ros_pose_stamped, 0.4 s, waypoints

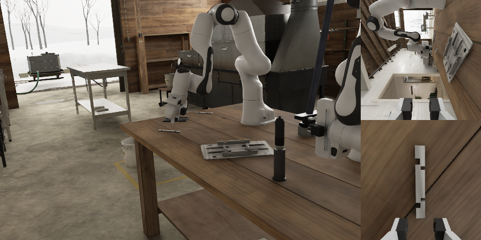R 509 -467 70, 16 -20 -97, -78 -62 0, 32. L 357 349 186, 0 -100 1, 0 -1 -100, 21. Camera 1281 1202 523, -42 -87 -24, -89 45 -6
right_pose: {position: {x: 0.5089, y: -0.4675, z: 0.0701}, orientation: {x: 0.894, y: -0.430, z: 0.115, w: 0.057}}
right_gripper: {position: 0.0316}
left_pose: {position: {x: 0.3572, y: 0.3485, z: 0.1857}, orientation: {x: 0.001, y: 0.705, z: -0.709, w: 0.001}}
left_gripper: {position: 0.0209}

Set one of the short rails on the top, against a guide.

right_pose: {position: {x: 0.4964, y: -0.4517, z: 0.0178}, orientation: {x: 0.895, y: -0.427, z: 0.114, w: 0.058}}
left_pose: {position: {x: 0.3572, y: 0.3485, z: 0.1858}, orientation: {x: 0.001, y: 0.705, z: -0.710, w: 0.001}}
